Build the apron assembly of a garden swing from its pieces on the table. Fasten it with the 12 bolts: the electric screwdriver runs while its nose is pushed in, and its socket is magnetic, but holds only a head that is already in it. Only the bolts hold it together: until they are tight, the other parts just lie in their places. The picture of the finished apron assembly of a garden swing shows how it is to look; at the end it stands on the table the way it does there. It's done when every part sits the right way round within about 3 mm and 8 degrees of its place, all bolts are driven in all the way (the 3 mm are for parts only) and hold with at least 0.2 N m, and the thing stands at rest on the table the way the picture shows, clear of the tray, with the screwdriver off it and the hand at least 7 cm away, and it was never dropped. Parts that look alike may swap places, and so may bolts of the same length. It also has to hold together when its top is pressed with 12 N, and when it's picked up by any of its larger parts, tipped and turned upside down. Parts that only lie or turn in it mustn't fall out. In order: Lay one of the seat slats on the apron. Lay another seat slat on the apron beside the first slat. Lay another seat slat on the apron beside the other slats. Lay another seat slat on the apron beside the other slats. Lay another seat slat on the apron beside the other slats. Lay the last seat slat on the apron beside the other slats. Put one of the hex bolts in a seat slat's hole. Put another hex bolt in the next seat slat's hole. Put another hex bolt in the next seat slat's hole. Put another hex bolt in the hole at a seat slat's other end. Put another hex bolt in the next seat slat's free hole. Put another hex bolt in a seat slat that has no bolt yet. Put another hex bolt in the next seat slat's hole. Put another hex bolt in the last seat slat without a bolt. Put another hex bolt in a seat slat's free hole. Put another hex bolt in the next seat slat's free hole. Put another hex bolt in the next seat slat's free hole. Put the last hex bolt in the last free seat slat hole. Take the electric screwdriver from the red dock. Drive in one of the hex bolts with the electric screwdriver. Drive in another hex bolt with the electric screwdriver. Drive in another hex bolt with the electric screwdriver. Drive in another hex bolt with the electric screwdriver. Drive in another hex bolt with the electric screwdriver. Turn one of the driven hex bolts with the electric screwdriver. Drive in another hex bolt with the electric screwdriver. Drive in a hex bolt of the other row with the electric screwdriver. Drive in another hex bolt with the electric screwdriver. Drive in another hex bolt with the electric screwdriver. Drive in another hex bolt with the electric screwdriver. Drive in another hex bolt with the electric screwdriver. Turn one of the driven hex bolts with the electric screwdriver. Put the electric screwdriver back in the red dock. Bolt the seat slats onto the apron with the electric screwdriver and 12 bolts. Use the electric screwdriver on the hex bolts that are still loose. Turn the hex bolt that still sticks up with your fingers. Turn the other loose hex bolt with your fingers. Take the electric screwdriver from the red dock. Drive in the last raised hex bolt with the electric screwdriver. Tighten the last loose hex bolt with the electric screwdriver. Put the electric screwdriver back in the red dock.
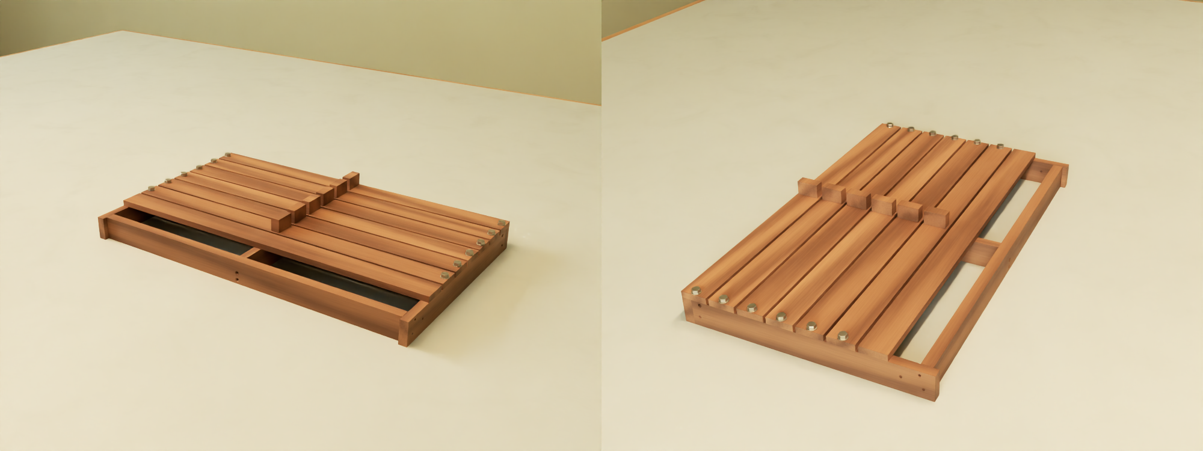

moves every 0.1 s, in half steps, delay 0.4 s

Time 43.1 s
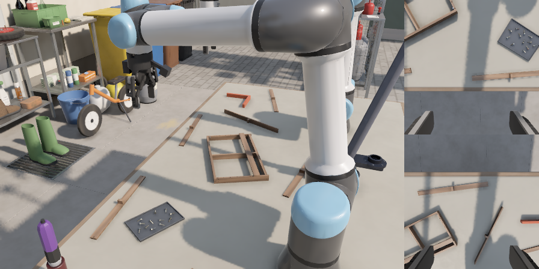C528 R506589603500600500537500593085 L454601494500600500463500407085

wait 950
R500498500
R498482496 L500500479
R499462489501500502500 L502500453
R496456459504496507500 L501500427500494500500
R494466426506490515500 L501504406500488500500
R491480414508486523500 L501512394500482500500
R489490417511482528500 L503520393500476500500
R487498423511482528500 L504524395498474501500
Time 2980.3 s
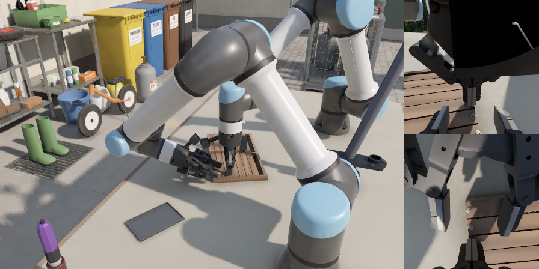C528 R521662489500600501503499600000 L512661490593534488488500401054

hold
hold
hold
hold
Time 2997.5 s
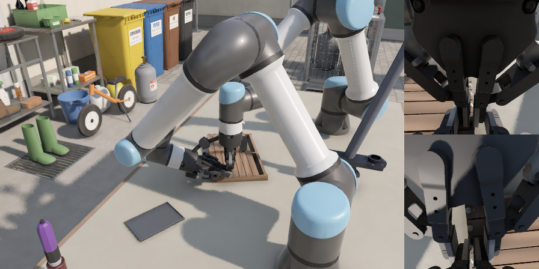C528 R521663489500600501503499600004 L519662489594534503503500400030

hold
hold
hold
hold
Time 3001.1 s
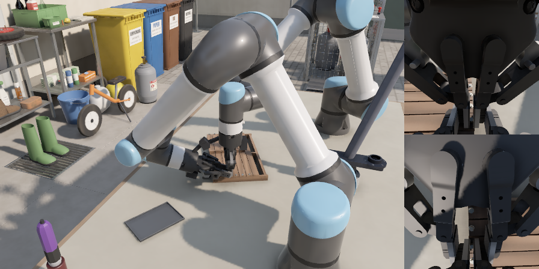C528 R521663489500600501496499600004 L519662489594534504504500400030

hold
hold
hold
hold
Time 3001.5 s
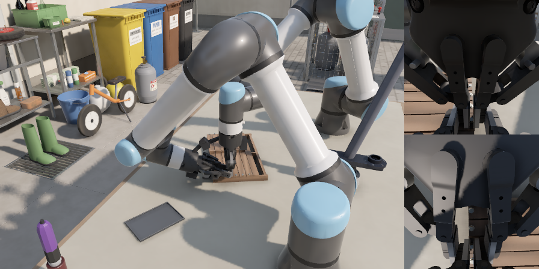C528 R521663489500600501496499600004 L519662489594534504504500400030

hold
hold
hold
R500538500500496500500
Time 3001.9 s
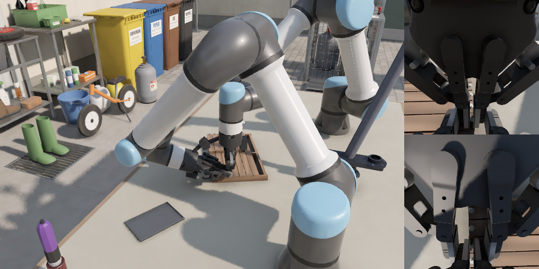C528 R521663489500600501496499600004 L519662489594534504504500400030

R500538500500492500500
R500538500500490500500
R500538500500488500500
R500538500500488500500
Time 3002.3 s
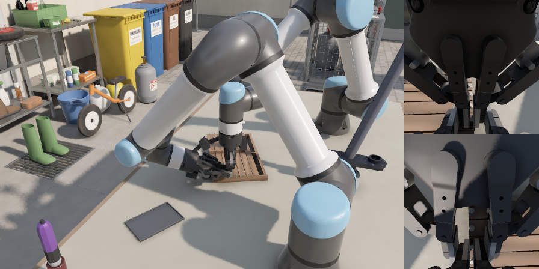C528 R521663489500600501496499600004 L519662489594534504504500400030

R501538502500488500500
R503538501500490500500
hold
L501504502
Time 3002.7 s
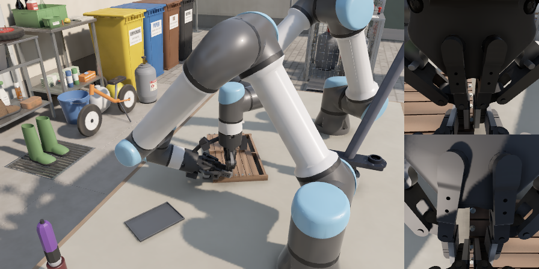C528 R521663489500600501490499600004 L519662489594534504504500400030

R503540501
hold
hold
hold
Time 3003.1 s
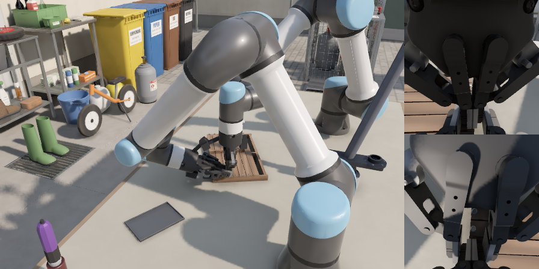C528 R521662489499600501487499599000 L519661489594534504504500400024

hold
hold
hold
hold
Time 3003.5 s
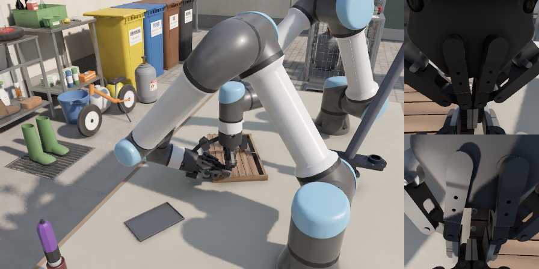C528 R521662489500600501487499599000 L519661489594534504504500400024

hold
hold
hold
hold
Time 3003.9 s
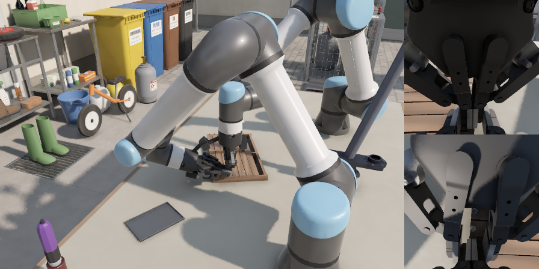C528 R521662489500600501487499599000 L519661489594534504504500400024

hold
hold
hold
hold
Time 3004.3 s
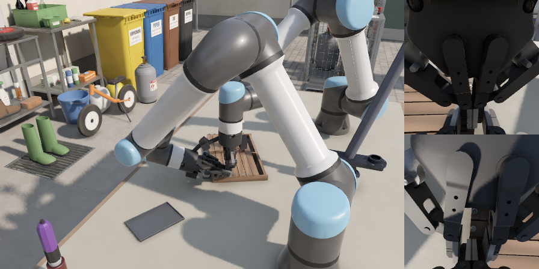C528 R521662489500600501487499599000 L519661489594534504504500400024

hold
hold
hold
hold
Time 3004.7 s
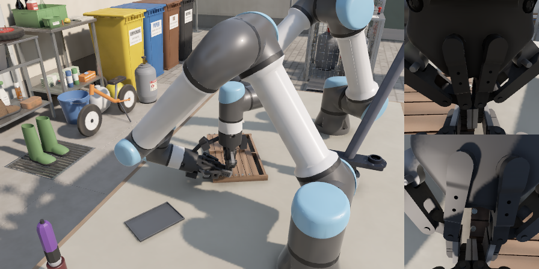C528 R521662489500600501487499599000 L519661489594534504504500400024

hold
hold
hold
hold
